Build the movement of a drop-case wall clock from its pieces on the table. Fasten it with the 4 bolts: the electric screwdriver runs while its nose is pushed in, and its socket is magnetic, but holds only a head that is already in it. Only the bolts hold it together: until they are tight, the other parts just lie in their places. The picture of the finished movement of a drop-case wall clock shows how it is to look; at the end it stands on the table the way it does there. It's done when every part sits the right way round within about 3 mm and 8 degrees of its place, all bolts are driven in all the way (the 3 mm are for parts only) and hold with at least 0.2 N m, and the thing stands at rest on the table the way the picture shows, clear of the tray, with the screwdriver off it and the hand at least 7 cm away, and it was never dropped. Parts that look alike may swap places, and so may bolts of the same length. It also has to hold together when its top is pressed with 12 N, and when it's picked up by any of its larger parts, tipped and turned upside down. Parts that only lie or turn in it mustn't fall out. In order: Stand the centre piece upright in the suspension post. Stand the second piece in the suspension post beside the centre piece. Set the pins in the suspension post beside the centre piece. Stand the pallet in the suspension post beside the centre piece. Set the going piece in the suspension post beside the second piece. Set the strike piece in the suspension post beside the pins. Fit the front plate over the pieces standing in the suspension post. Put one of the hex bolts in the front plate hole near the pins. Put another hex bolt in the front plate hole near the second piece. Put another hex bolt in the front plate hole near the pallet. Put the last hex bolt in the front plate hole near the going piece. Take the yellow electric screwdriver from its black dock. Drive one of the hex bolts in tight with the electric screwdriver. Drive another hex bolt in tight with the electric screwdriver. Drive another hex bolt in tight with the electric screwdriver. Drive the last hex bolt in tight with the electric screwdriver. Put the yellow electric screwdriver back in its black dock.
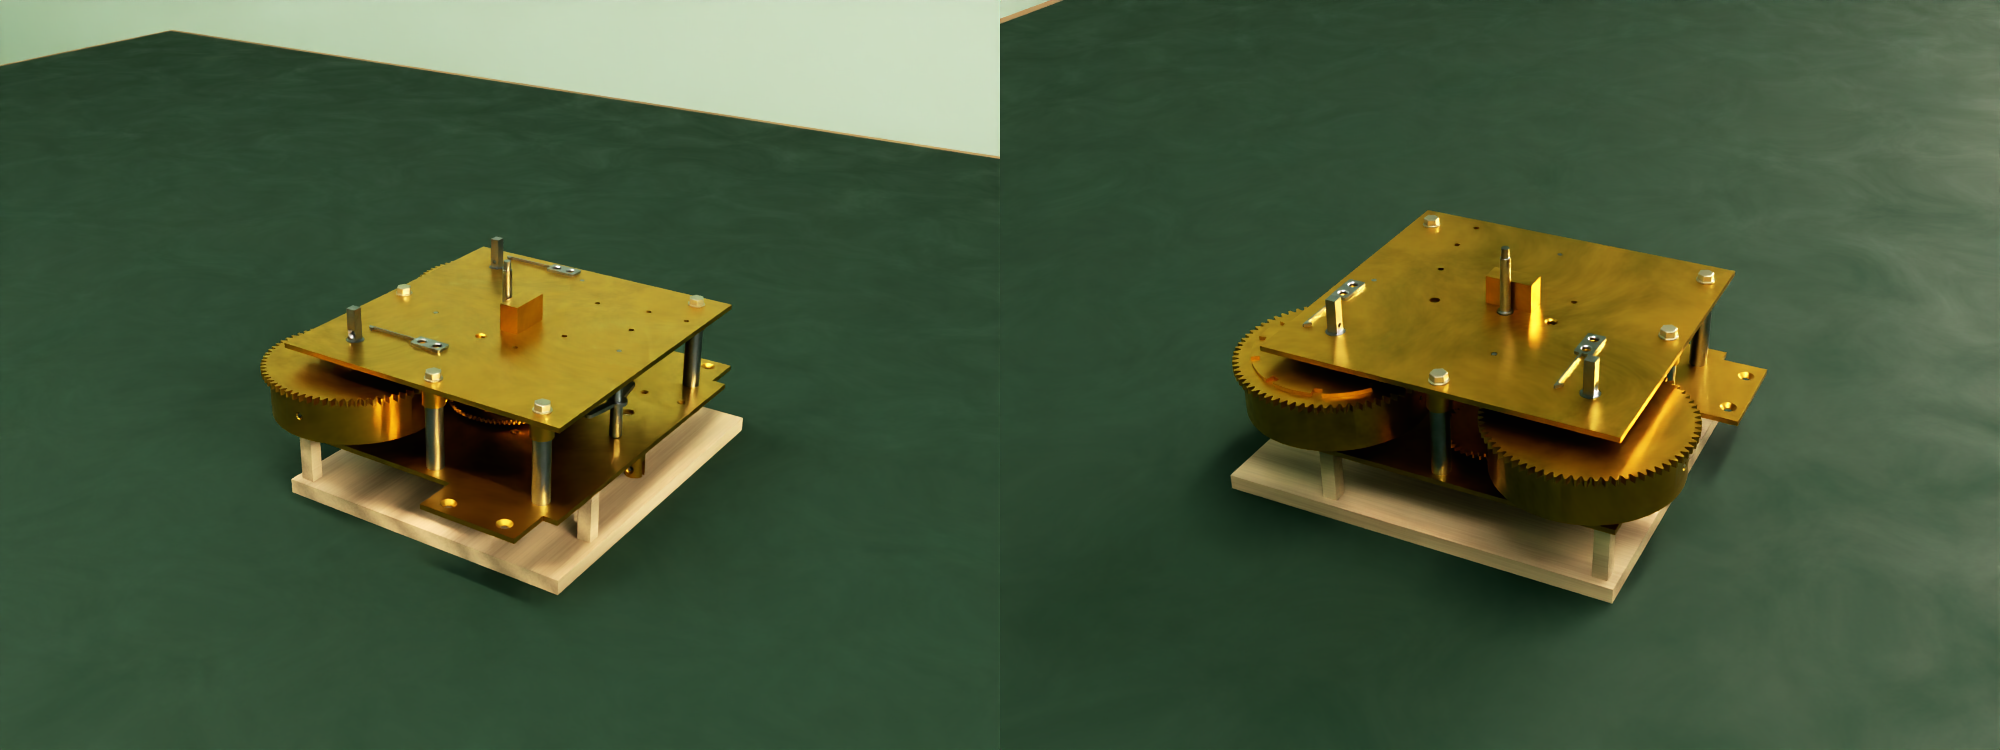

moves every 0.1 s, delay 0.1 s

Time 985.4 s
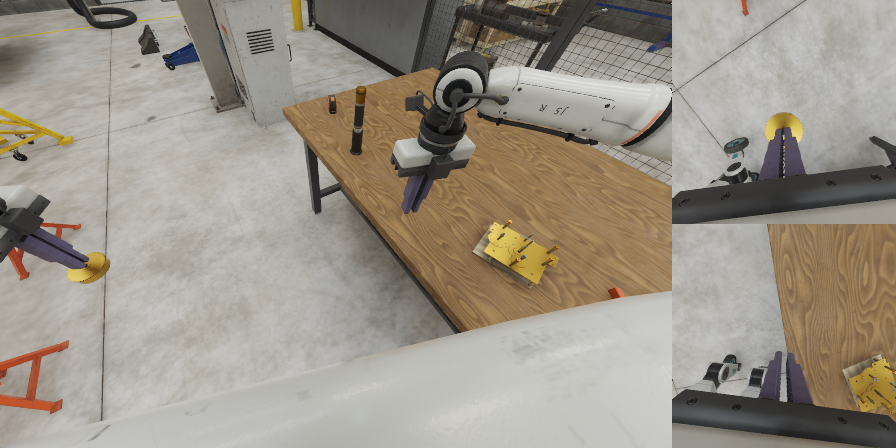C554 R540603334499600500598501522009e609537297 L358615307497600500492500600003e367537230 E488554

B443500500
B448500501
B455500501
B462500500
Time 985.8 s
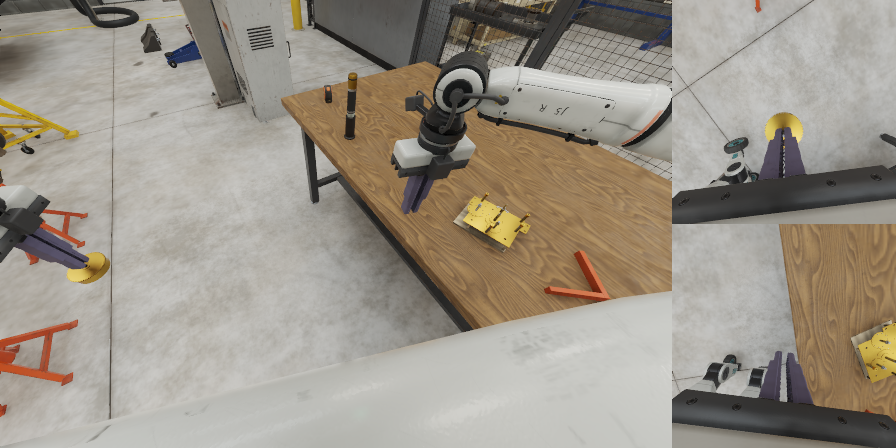C554 R540603334499600500598501522009e609537298 L358615307497600500492500600003e367538231 E488554

B470500500
B479500500
B488500500
B496500499
